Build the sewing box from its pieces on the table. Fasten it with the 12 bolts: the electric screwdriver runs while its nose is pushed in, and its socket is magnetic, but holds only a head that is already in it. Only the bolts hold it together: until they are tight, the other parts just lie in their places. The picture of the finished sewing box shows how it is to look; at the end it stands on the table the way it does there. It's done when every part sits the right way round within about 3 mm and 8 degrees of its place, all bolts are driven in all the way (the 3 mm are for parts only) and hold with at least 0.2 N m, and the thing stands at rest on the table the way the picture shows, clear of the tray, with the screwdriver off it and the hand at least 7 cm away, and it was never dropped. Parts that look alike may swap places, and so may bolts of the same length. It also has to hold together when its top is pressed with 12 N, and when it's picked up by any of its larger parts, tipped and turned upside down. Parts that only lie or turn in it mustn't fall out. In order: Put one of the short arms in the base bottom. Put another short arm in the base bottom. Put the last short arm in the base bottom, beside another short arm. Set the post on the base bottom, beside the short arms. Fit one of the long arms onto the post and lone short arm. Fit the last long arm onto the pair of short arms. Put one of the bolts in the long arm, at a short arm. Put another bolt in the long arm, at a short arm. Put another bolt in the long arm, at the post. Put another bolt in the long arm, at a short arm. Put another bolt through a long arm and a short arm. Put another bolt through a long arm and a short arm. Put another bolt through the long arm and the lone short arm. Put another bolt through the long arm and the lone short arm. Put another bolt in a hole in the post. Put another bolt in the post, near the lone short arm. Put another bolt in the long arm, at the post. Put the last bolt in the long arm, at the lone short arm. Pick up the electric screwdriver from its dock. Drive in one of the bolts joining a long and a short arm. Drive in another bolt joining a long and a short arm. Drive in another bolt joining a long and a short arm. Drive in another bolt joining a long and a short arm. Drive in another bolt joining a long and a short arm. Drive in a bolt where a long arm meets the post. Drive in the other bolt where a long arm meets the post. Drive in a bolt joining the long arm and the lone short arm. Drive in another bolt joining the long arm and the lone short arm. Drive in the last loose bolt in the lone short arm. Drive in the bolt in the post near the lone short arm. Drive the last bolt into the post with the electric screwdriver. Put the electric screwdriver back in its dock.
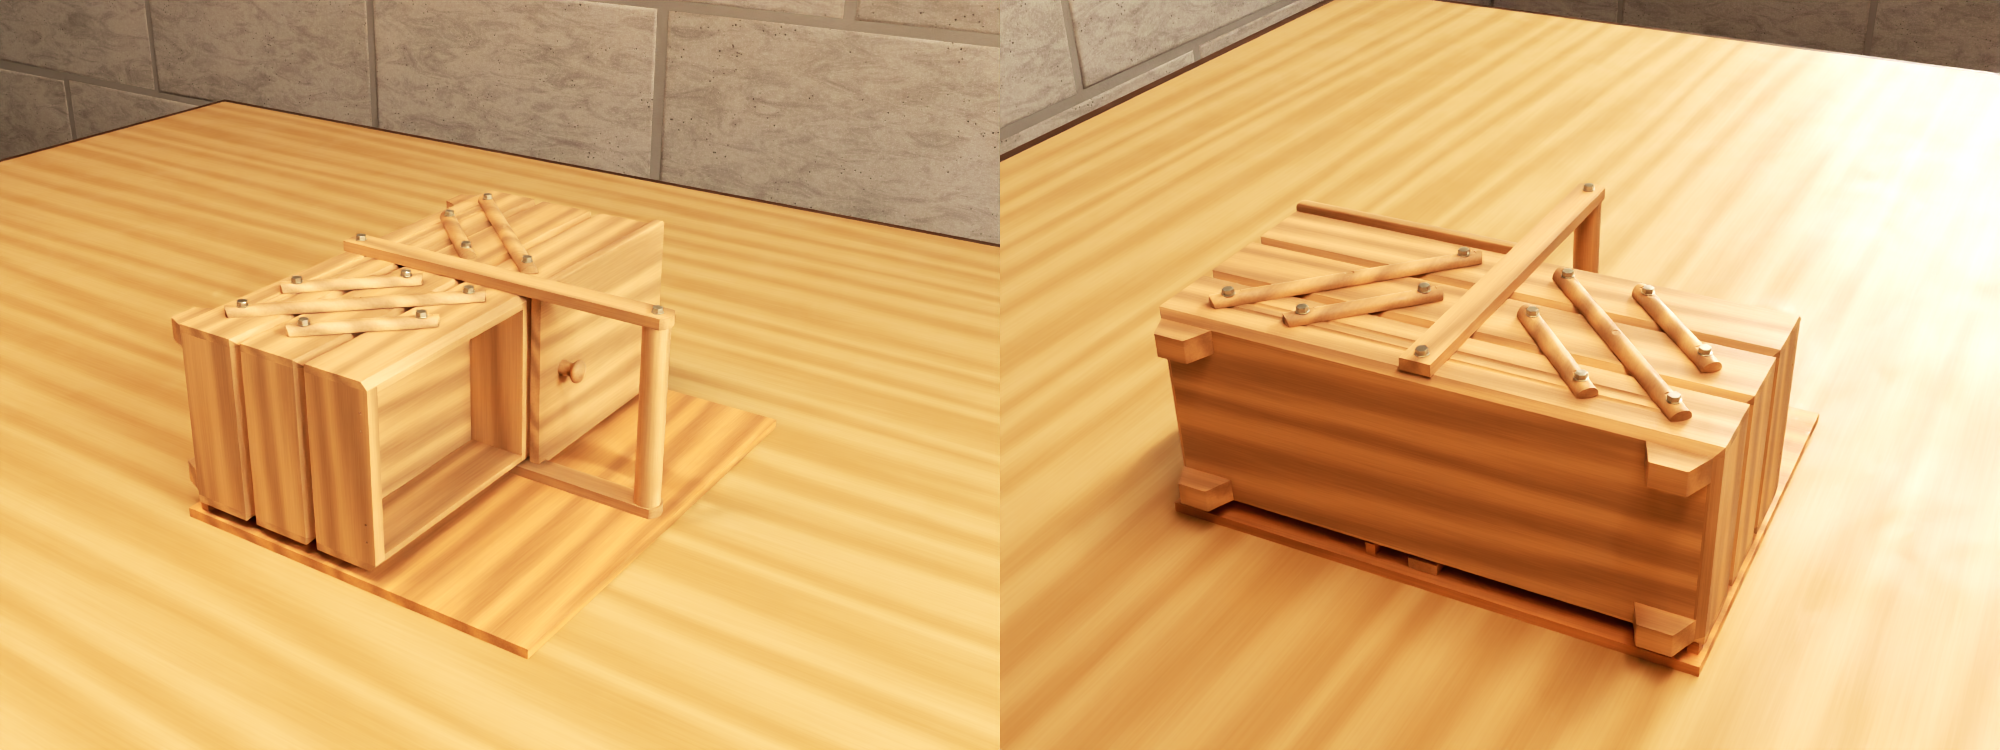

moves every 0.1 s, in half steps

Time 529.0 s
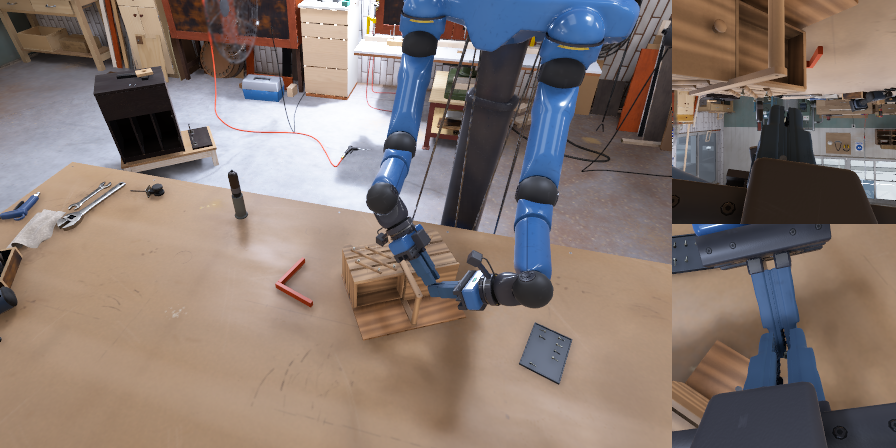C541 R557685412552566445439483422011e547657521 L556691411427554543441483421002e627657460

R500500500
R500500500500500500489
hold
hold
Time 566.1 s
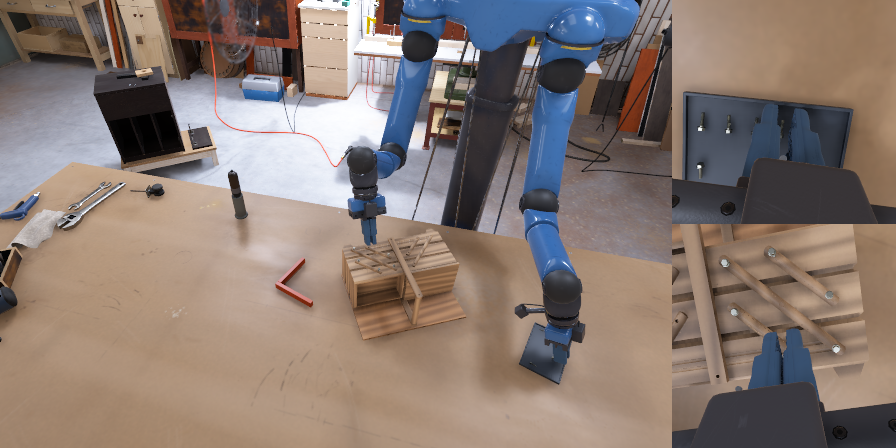C541 R522696457511590458403500475006e545681545 L639729388526594480438500422012e642679477

R498506501 L500510500
R498508501 L499514498
R498506501 L501514497
R500504500 L502510499500500500495
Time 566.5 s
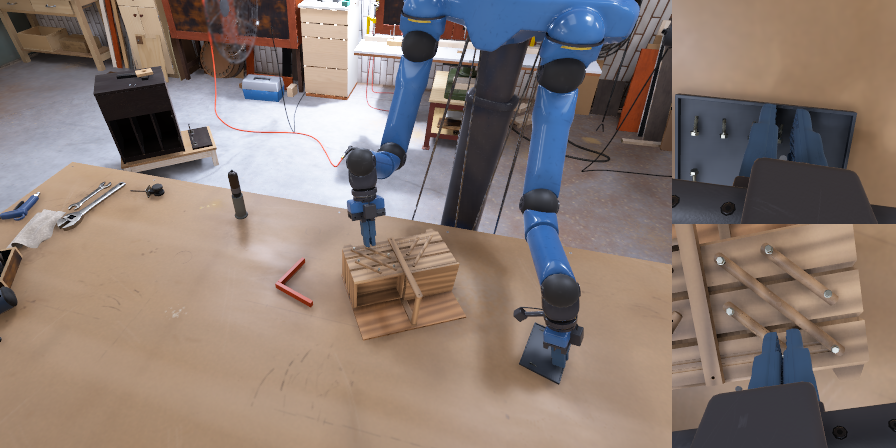C541 R522698457511590458403500475006e545681546 L639732387526594480438500421015e642679476

R500504500
R500504500
R500504500 L500502500500500500504
hold
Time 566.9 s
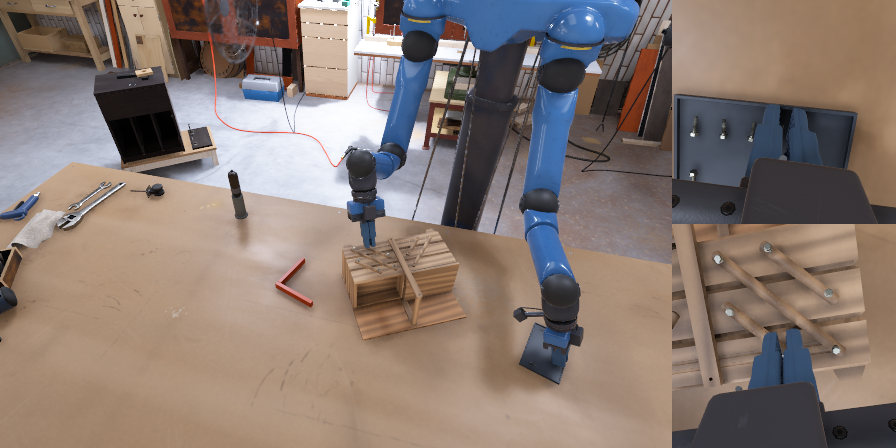C541 R522699457511590458403500475006e545682546 L639732387526594480438500421009e642679476

R500502500
R500500500 L501502502500500500491
hold
hold
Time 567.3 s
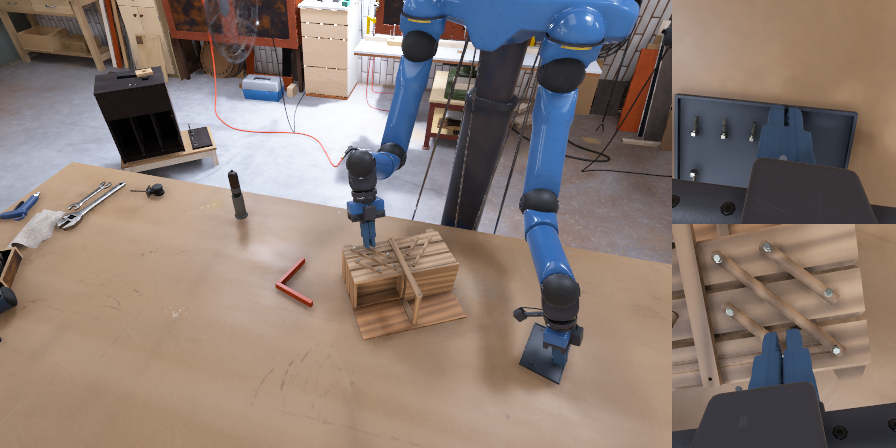C541 R522699457511590458403500475006e545682546 L639732387526594480438500421002e642679477

hold
hold
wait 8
L500500500
L500488500
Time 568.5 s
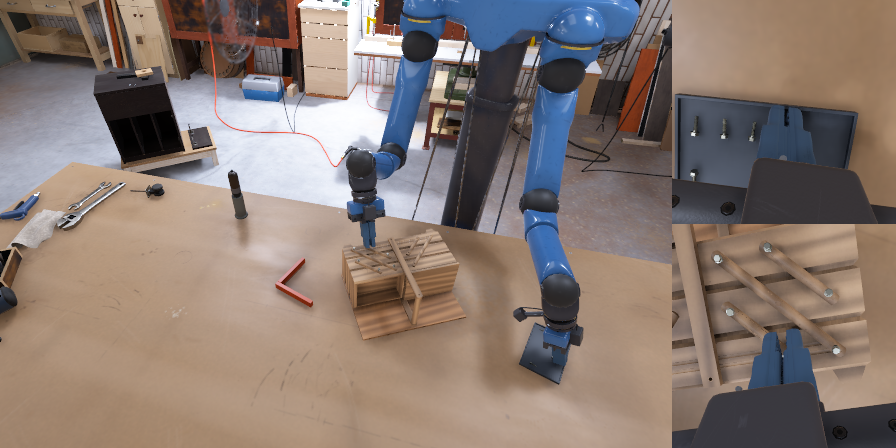C541 R522699457511590458403500475006e545682546 L639732387526594480438500421002e642679477

R503502501 L500474500
R503504501 L500468500
R500504500 L500468500
L500478500
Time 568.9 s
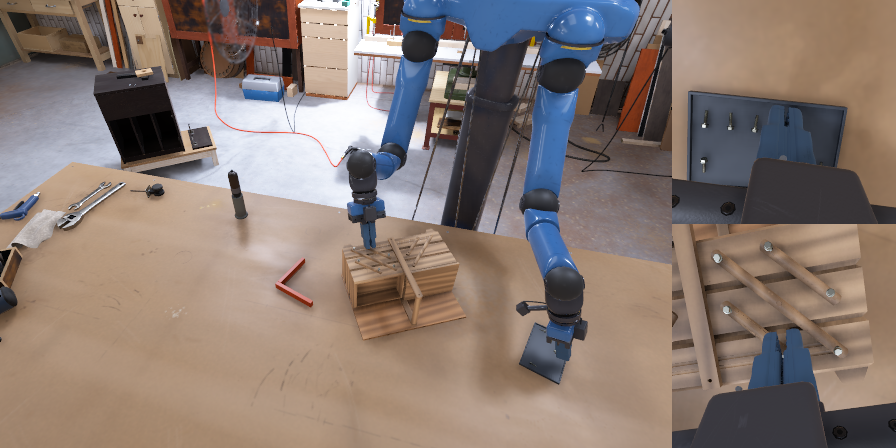C541 R522700457511590458403500475006e545682547 L639726387526594480438500421002e642679476

R500502500
R500504500
hold
R499502503
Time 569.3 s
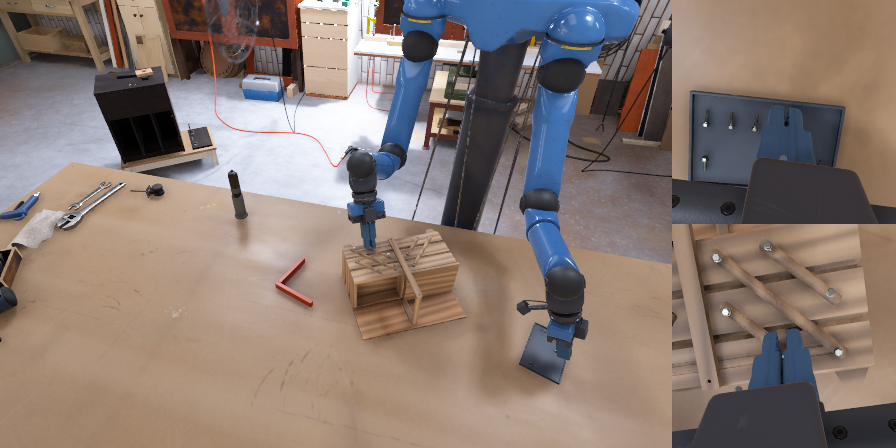C541 R522700457511590458403500475006e545682547 L639725387526594480438500421002e642678476

hold
hold
hold
hold
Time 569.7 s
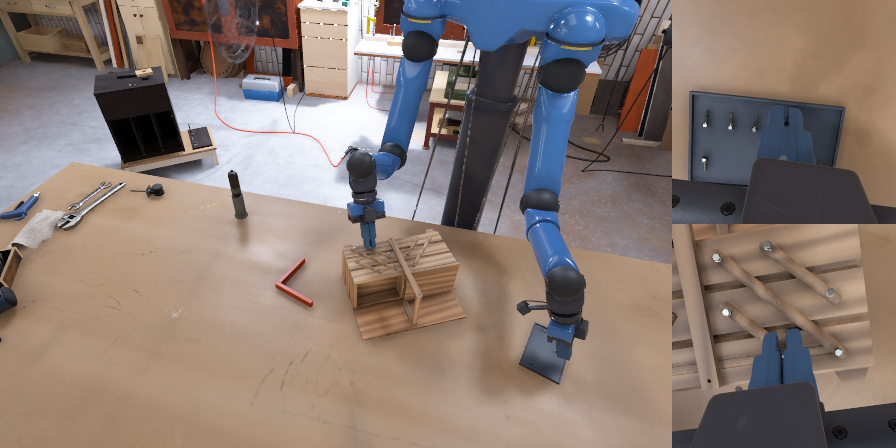C541 R522700457511590458403500475006e545682547 L639725387526594480438500421002e642678476

hold
hold
hold
hold
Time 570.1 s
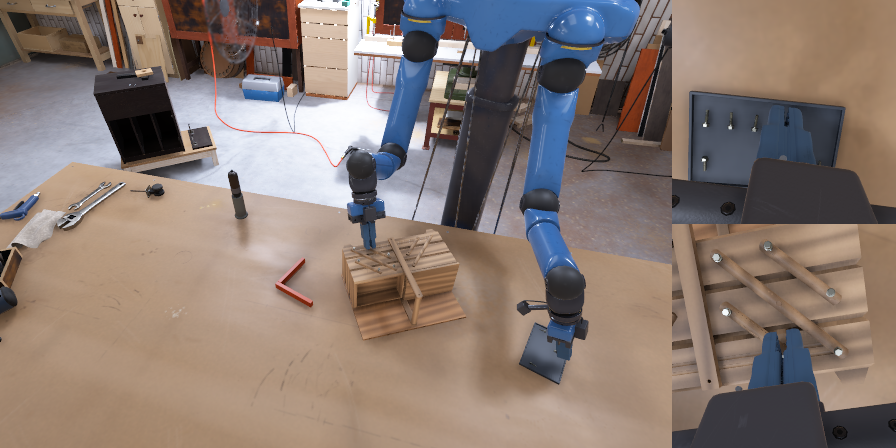C541 R522700457511590458403500475006e545682547 L639725387526594480438500421002e642678476

hold
hold
hold
hold
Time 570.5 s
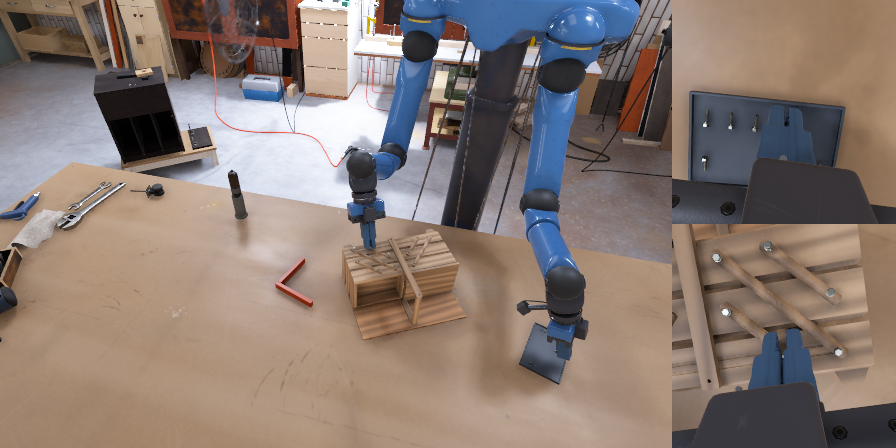C541 R522700457511590458403500475006e545682547 L639725387526594480438500421002e642678476

hold
hold
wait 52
R498502501501502502514
R498502501501502502504
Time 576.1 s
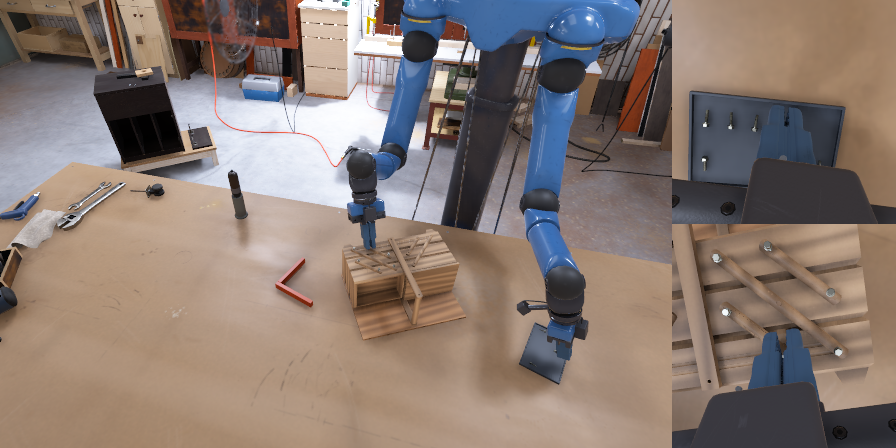C541 R522700457511590458403500475006e545682547 L639725387526594480438500421002e642678476

R498500501 L498498501
R500486500 L486492502502502506500
R503468497500498500494 L467486505506504510500
R518462480493494499500 L447478506509506518500
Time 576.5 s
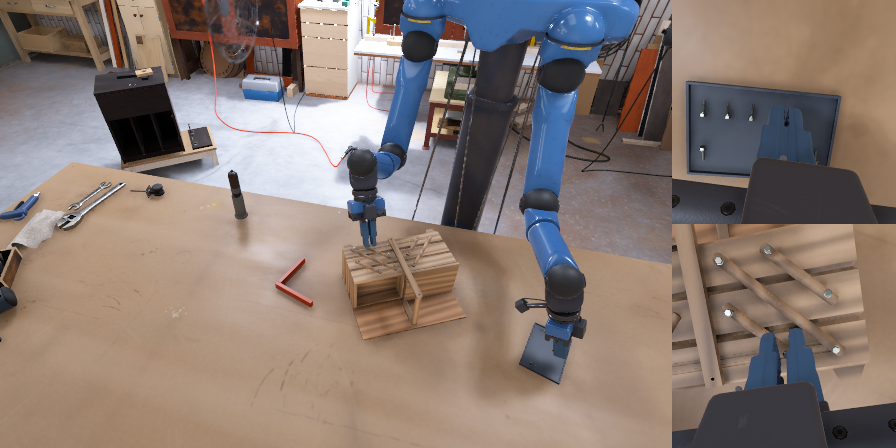C541 R522697457510590458403499475010e545681546 L635724388522596481437499422002e641678475

R533466459485488500500 L426470510512508523500
R547474440478482500500 L415464515516510528500
R557478427473478498500 L409460515516510530500
R557478423471478497500 L407462516516510530500
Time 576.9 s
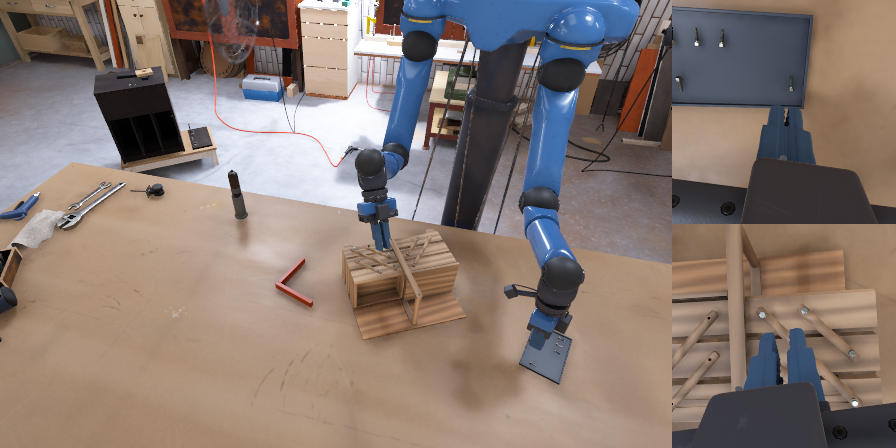C541 R532691445517583446407496463011e547679542 L618717390501600491433494426002e638673471

R559478422471478499500 L405462515516510530500
R560476424471478499500 L407460516515510531500
R563474425471478497500 L410458517515510531500
R563474425469478497500 L409458515516510530500
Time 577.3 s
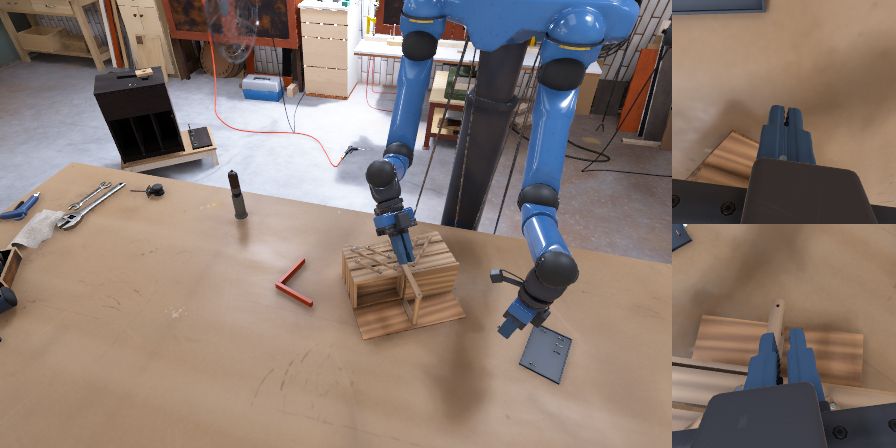C541 R545686428529570434414488450011e549676537 L597708393479598503429487431002e633667466

R557470423470478499500 L410456512516512530500
R558472425471478499500 L411454514516510530500
R555476428471478499500 L411454514515510531500
R544490439476482499500 L416458516514510529500
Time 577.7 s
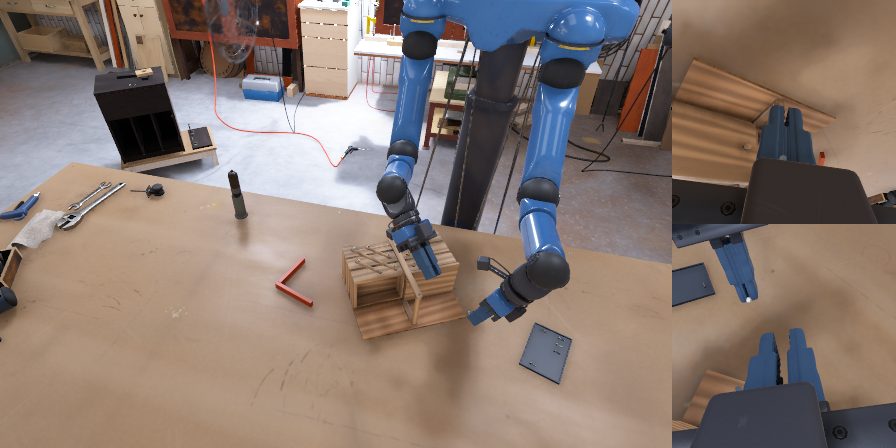C541 R558681411542554427424477439011e551669529 L577698396459589517427479435002e628658461

R530502451484488498500 L426462515512508525500
R519514467491494499500 L442472512510506520500
R509520479 L463482509507504512500
R503516490 L482492503
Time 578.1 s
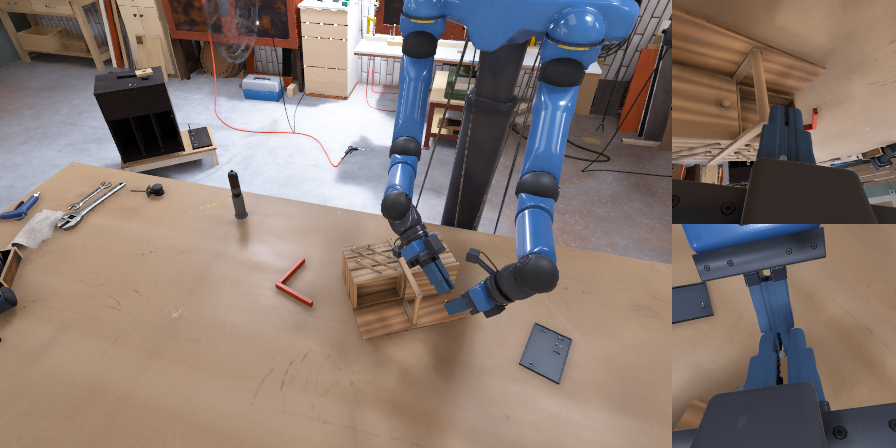C541 R563683403546548426427473437011e552664524 L564693399447581526428473436002e625651458

L496496500501500502500
hold
hold
hold
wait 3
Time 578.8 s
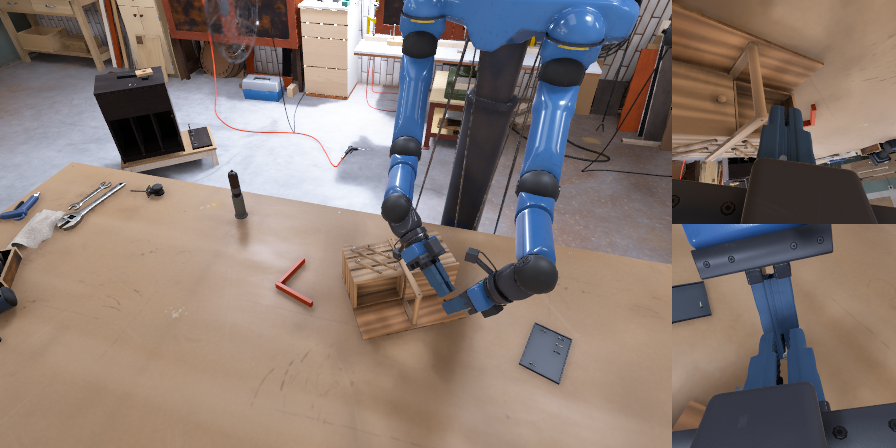C541 R563684403546548426427473437011e552664524 L563692399447580526428473436002e625651457

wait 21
R500502500
R502508495
R503514492
R503514492
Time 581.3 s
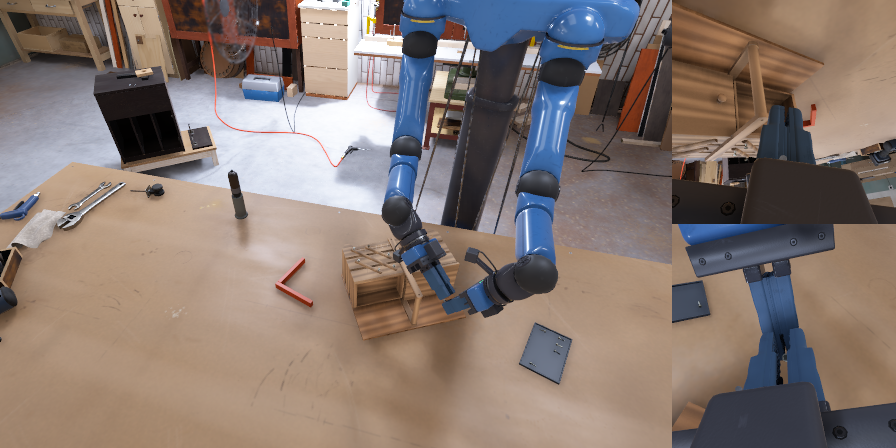C541 R563686402546548426427473437011e552663523 L563692399447580526428473436002e625651457

R502512495
hold
R500500500
R500500500500500500489
hold
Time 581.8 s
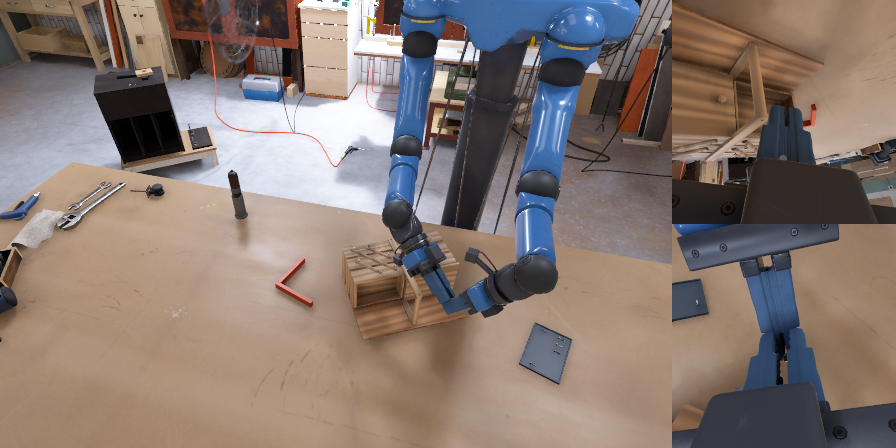C541 R564687401546548426427473437011e552662523 L563692399447580526428473436002e625651457

hold
hold
R500498500
hold
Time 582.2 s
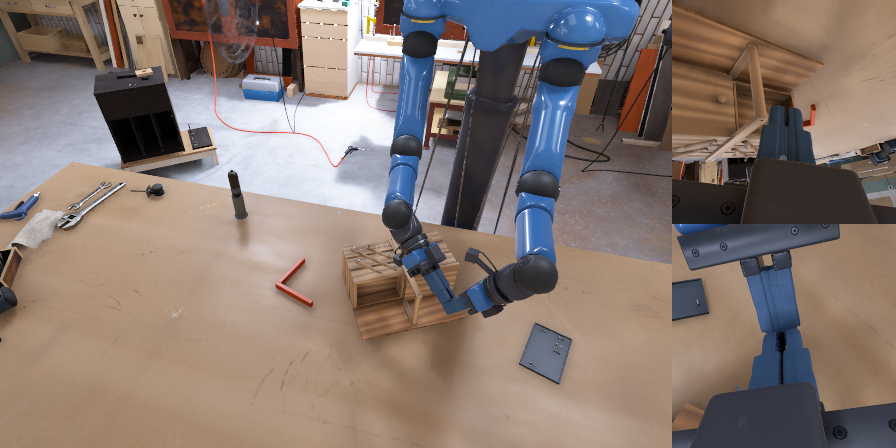C541 R564687401546548426427473437006e552662522 L563692399446580526428473436002e625651457

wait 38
L501500502500500500514
L501500502500500500508
hold
hold
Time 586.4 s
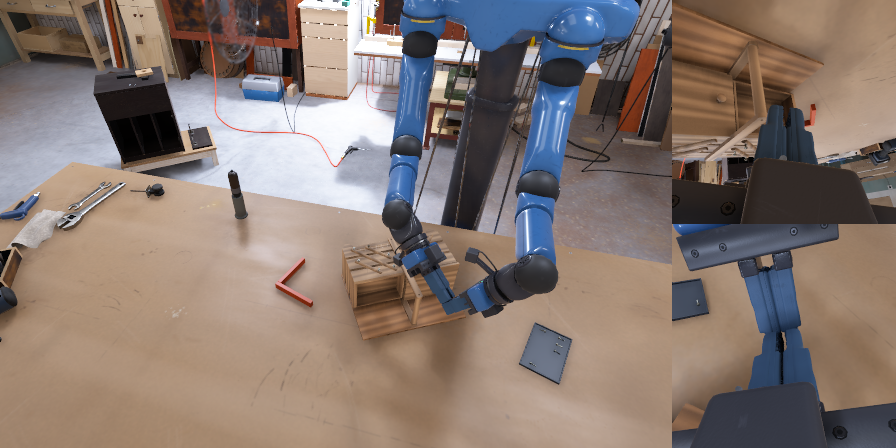C541 R564687401546548426427473437006e552662523 L563692399446580526428473436011e625651457

hold
R499496509 L506492493
R499486520502502499500 L518480486
R497488540506506500500 L540482482496498495500
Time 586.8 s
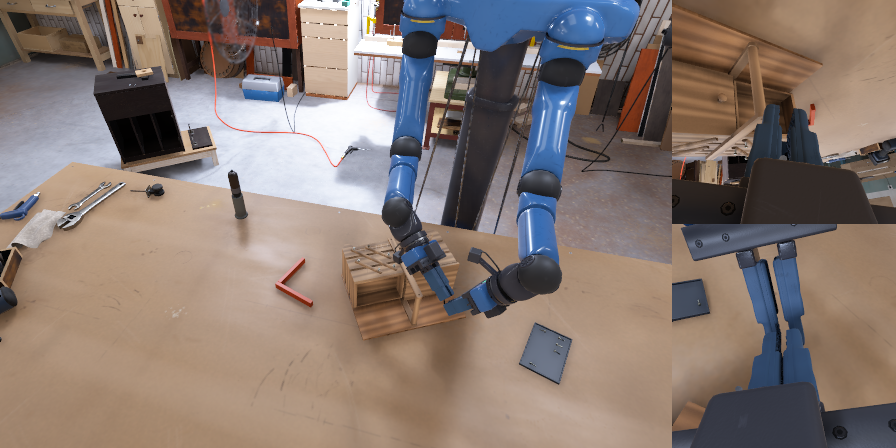C541 R563686403546549425427473438006e552664524 L565690397446580526428473436010e625650456

R494498565515510500500 L564494483492496486500
R494506587522514500500 L581516487489494478500
R495510599524516501500 L588538493485492474500
R497512605526518500500 L589548497484490470500
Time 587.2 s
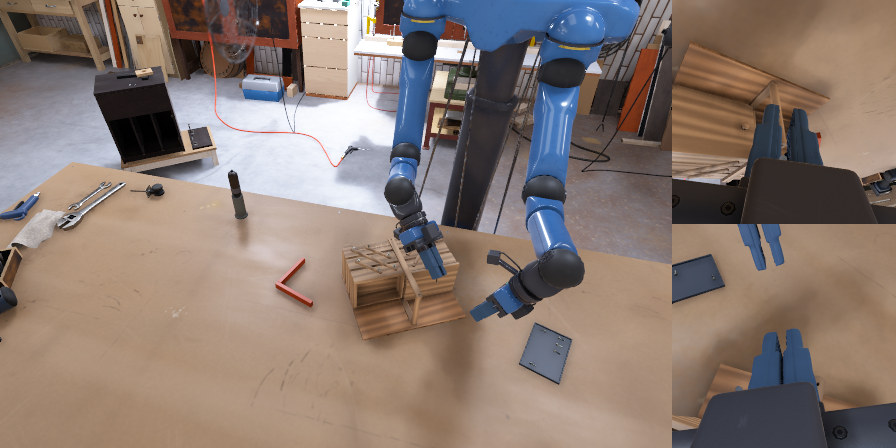C541 R562686420538559429420481442006e555677536 L582694394458589517427478435010e631657459

R498512607528518500500 L593550495484490470500
R495512605528518500500 L593548495484490470500
R492512604529518501500 L591548496483490468500
R492510604529518501500 L592548493483490468500
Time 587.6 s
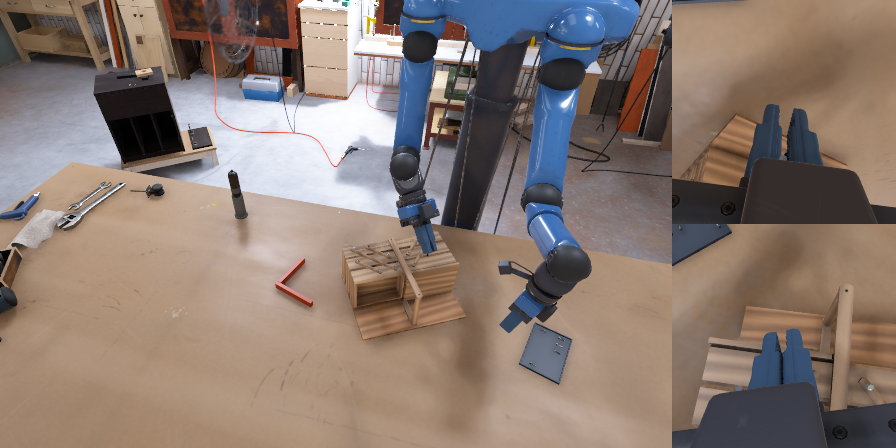C541 R560689444528573437413492452006e557686548 L602704394479598502429486431010e636668466

R494508604528518500500 L592548493484490470500
R496514592524514501500 L591548496484490470500
R497520572520510501500 L591546496483490468500
R497526546513508499500 L593546495483490468500
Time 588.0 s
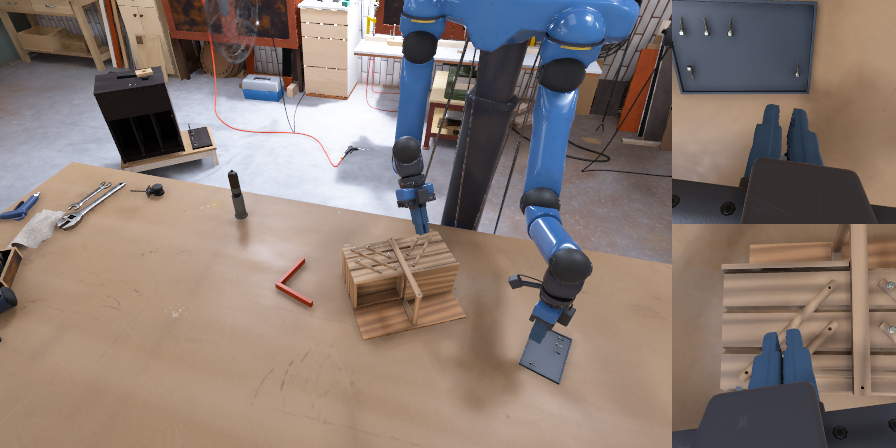C541 R559691464521583447408499461006e559690557 L623715393502599489432494427010e640676473

R497532520506504500500 L593546495483490468500
R500526504 L580544496487492473500
R500510500 L561542497489494478500
L540538497492496486500
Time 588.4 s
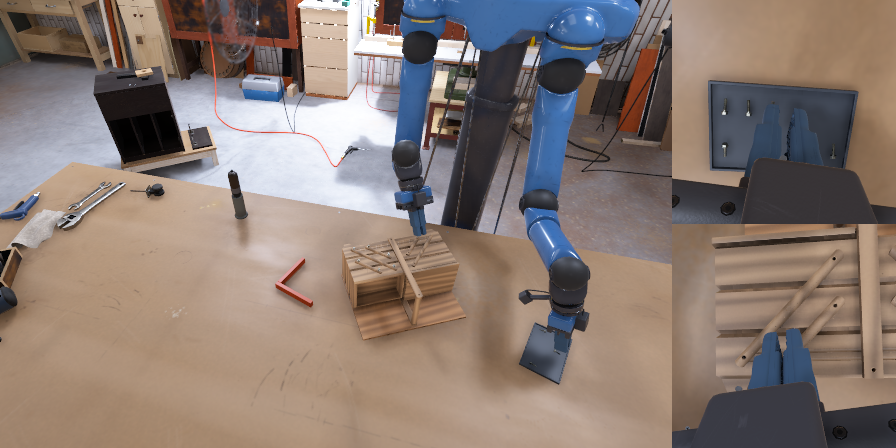C541 R559696466520584449407500463006e560692560 L640724392523595480436500423010e643682480

L517534500
L504522500
hold
hold
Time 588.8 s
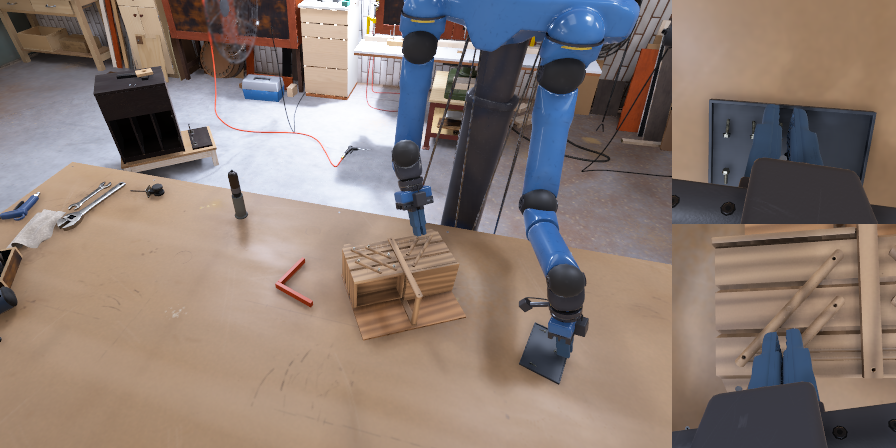C541 R559696466520584449407500463006e560692560 L642729392525595479436500423010e644683481

L498500501
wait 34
L500500500500500500505
R498504501 L500506500
R498508501 L499514503
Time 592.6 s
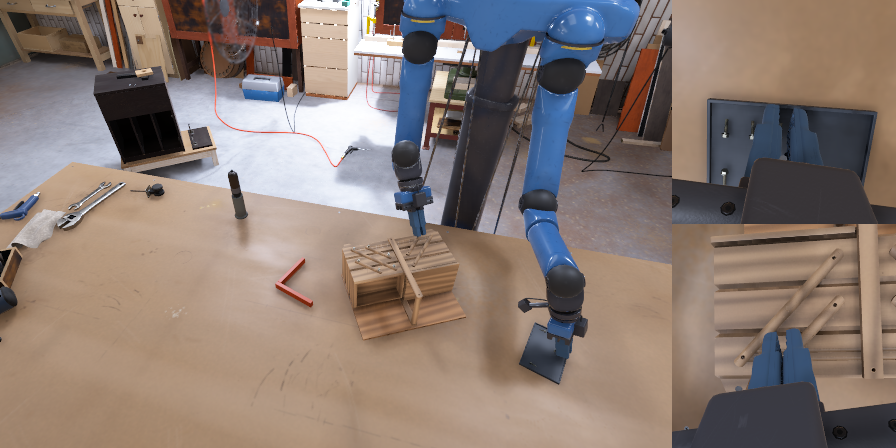C541 R558697466520584450407500463006e560692560 L642730392525595479436500423010e644683481

R498508501 L499516503
R500506500 L500510500500500500505
R501504502 L500504500500500500497
R501504502
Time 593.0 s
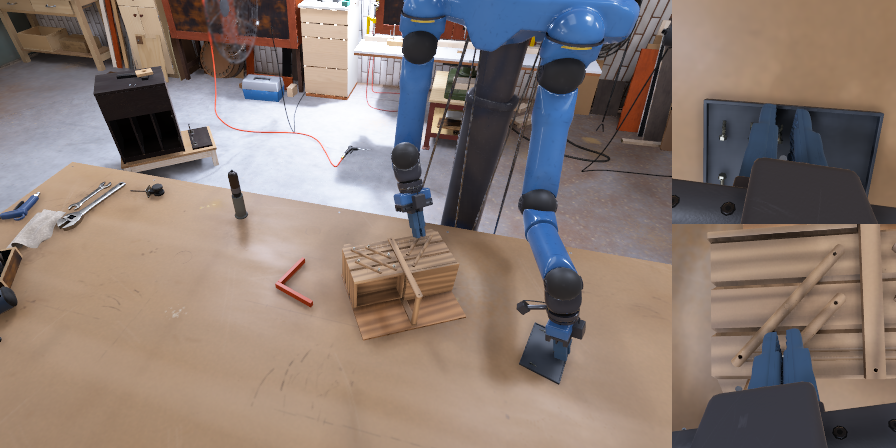C541 R558698466520584449407500463006e560692561 L642732392525595479436500423015e644683481

R500504500
R500504500 L500500500500500500507
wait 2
L500500500500500500488
hold
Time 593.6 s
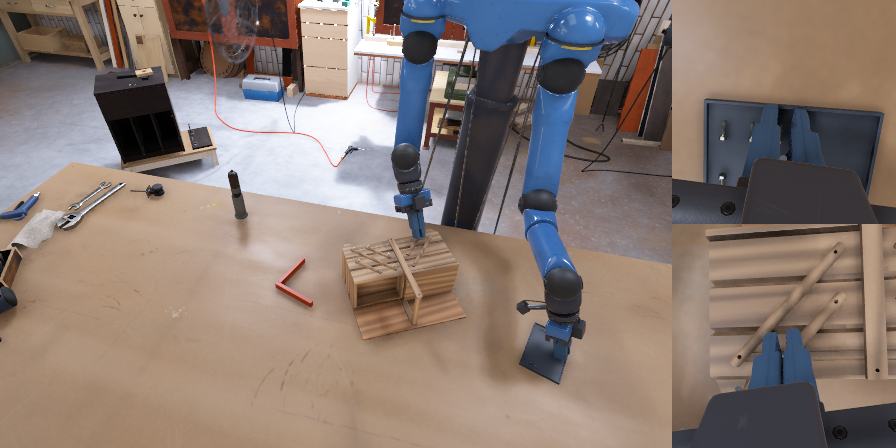C541 R558699466520584449407500463006e560692562 L642732392525595479436500423012e644683482

hold
hold
hold
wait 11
R500500500 L500496500
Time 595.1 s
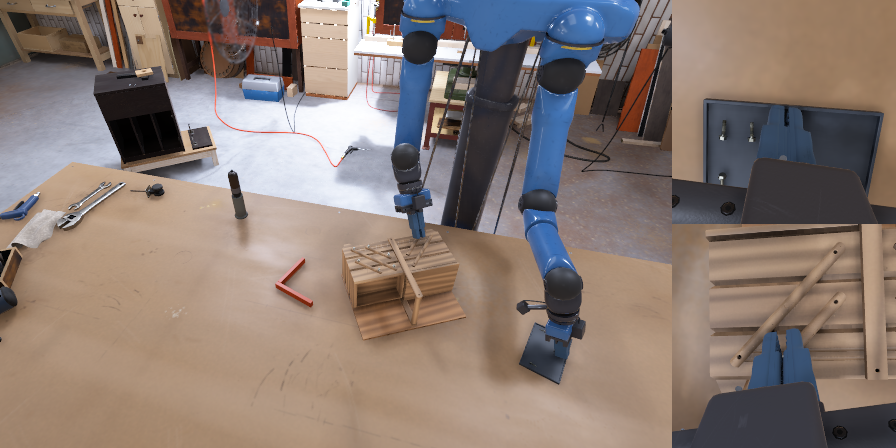C541 R558699466520584449407500463006e560692562 L642732392525595479436500423002e644683482

R500502500 L500482500
L500468500
R500502500 L500466500
L500472500
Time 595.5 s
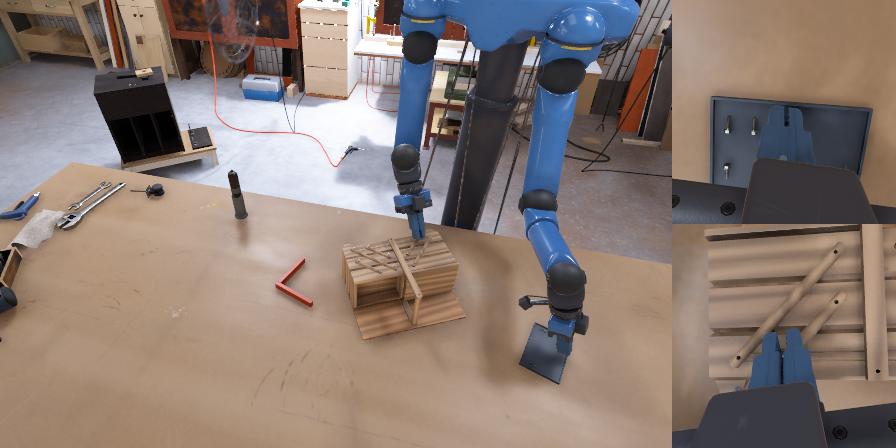C541 R558699466520584449407500463006e560692562 L642727392525595479436500423002e644682481

R501502502 L500486500
R500504500 L500496500
hold
hold
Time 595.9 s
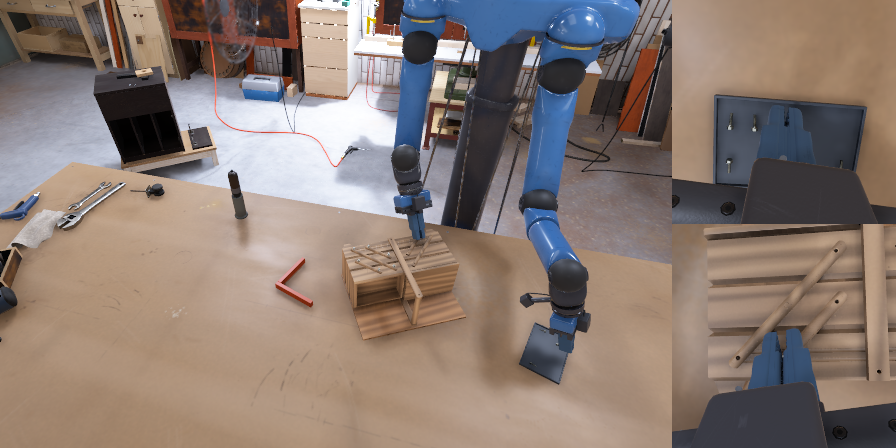C541 R558700466520584449407500463006e560692562 L642725392525595479436500423002e644682481

hold
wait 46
R500502500500500500514
R500502500500500500504
R500494500 L490496502501500502500
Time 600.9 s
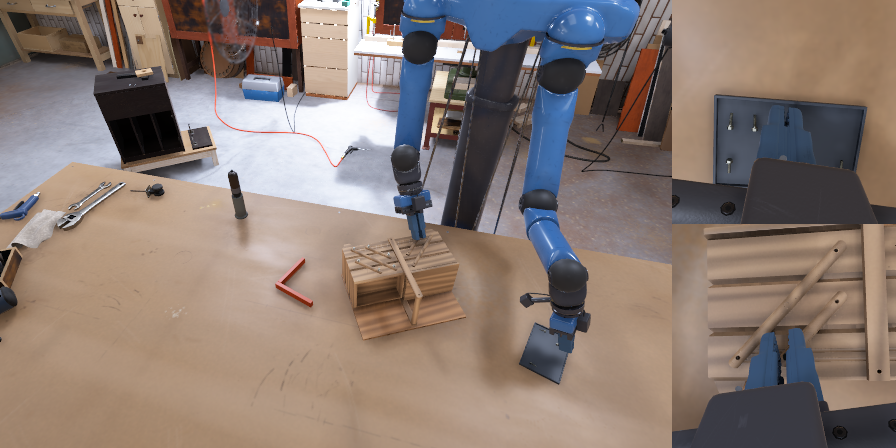C541 R558700466520584449407500463016e560692562 L642725392525595479436500423002e644682481

R500476500 L474490506503502507500
R500462485496496501500 L452482509507502517500
R500462461489488500500 L427476512510504524500
R499468438483482500500 L409470515513506527500
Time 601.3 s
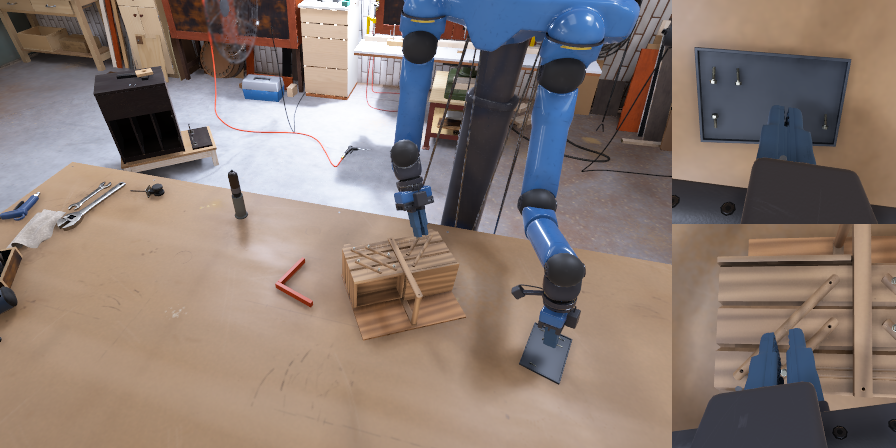C541 R558693460523581446409497458010e559690557 L629721394511598484435495425002e642681479

R498474419477476501500 L400466519515506531500
R500476409474474500500 L398464519515504533500
R501476407474474500500 L400462521513504533500
R501476407472474500500 L400460521513506533500
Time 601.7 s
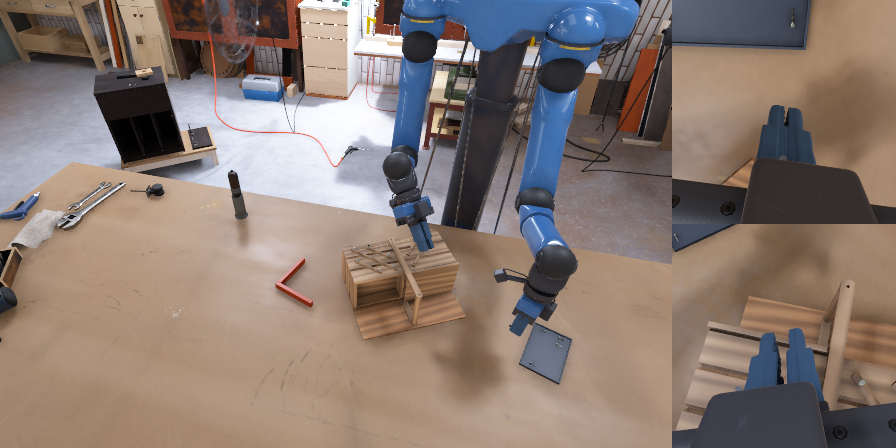C541 R558688440535570438420488442010e555684547 L607713398487599494434487426002e638677475

R500476409472474500500 L402460518516506535500
R501476411473474502500 L401460516516506535500
R501476411473474502500 L400460519513506533500
R502482419477476501500 L400460519513506533500
